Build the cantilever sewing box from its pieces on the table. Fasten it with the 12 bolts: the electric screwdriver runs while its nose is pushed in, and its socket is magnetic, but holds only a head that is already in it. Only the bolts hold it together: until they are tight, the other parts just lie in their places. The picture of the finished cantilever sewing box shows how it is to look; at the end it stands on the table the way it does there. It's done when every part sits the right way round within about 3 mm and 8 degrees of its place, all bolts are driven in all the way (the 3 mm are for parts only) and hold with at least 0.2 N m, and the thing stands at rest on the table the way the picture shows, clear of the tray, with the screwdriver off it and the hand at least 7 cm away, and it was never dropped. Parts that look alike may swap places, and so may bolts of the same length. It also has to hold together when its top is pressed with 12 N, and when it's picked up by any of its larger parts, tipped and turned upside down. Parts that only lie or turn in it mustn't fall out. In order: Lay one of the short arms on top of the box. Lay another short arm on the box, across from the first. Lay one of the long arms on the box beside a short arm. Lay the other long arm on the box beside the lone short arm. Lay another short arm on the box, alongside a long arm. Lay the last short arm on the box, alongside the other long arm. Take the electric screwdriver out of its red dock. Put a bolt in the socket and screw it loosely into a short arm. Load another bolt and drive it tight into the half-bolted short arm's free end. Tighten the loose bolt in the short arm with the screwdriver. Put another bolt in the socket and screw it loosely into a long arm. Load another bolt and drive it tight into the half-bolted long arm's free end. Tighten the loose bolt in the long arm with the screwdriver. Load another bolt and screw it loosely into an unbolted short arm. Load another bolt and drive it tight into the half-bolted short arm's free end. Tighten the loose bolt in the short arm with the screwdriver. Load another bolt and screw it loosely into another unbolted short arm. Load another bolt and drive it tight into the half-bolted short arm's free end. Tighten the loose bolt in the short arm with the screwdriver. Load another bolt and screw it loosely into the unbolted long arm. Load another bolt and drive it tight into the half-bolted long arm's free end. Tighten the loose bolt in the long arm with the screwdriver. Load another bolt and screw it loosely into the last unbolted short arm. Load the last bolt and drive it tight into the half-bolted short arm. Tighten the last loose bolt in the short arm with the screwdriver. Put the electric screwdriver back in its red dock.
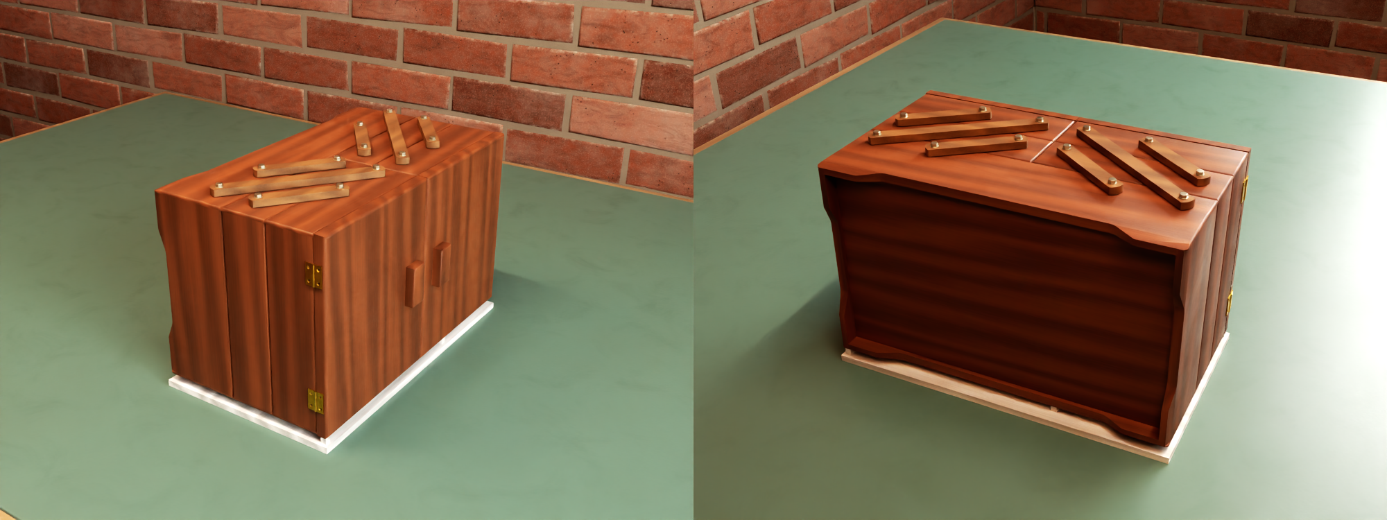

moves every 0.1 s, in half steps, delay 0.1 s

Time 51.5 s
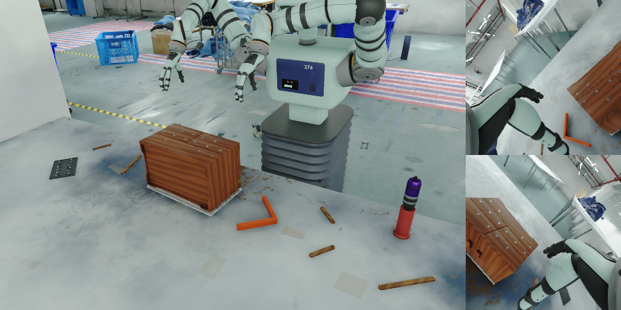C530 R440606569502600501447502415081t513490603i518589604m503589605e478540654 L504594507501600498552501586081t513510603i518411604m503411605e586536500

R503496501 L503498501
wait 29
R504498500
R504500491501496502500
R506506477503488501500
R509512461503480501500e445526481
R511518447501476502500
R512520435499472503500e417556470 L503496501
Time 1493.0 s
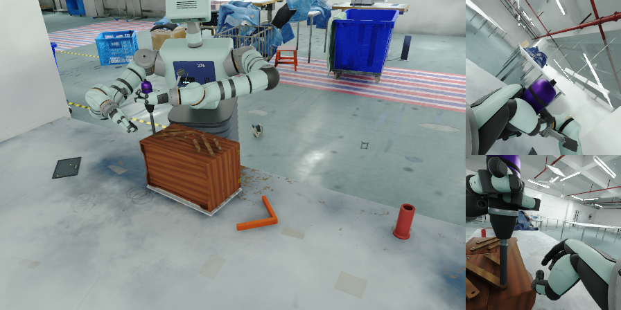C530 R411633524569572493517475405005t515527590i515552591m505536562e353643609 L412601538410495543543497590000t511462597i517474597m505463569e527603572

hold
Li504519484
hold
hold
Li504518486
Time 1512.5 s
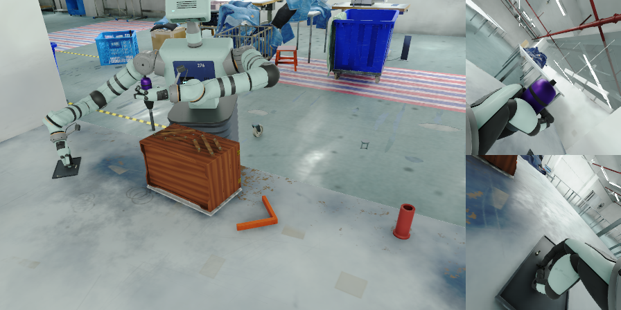C530 R321691569513599506526502403000t515530589i516548590m505536561e329649658 L412598537410494543543497590000t511462597i517473598m505463569e527601573

Rt500503499i500497499m500500497
Rm500500497 Li504518486
Rt500502500i500498500
Rt500502500i500498500m500500497
Rt500501501i500499501 Li504519484
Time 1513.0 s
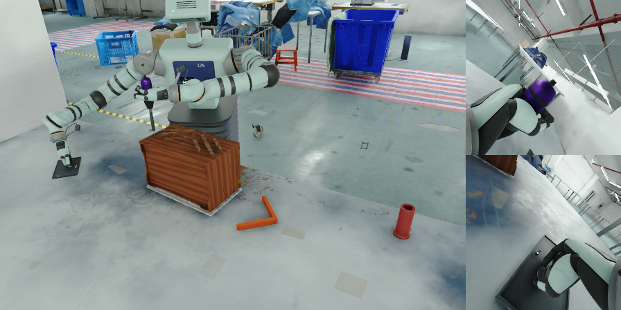C530 R321692569513599506526502403000t515533588i516545590m506536557e329649658 L412598537410494543543497590000t511462596i517473598m505463569e527601573

Rt500502500i500498500
Rt500503499m500501498
Rt500502500m500501499 Li504518486
Rm500501500
Rt500503499i500497499
Rt501504498m499500500 Li504519484
Ri501496498m500500499
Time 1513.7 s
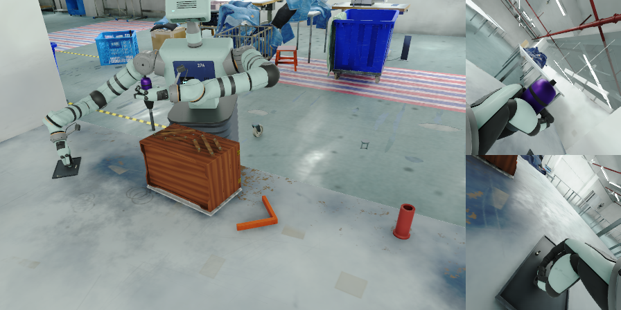C530 R321691569513599506526502403000t515533589i516545591m506537555e329649658 L412598537410494543543497590000t511462597i517473598m505463569e527601573

hold
R500496502500496500500 Li504518486
R500494500500492500500m500500499
R496494496500482500500
R489494491500470500500 Li504519484
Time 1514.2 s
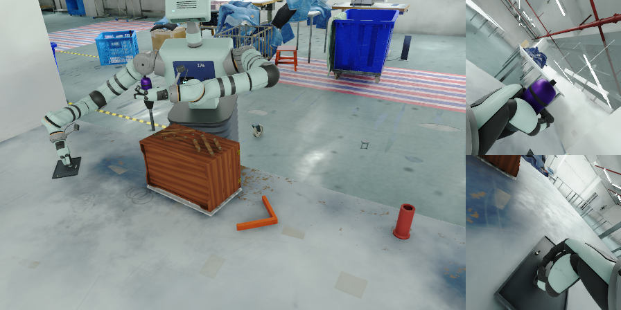C530 R320691569513599507533502406000t515533589i516545591m506537553e329649656 L412598537410494543543497590000t511462596i517473598m505463569e527601573

R487494489500464500500
R489494489500464500500
R489494489500464500500 Li504518486
R489494489500464500500
R487494491500464502500
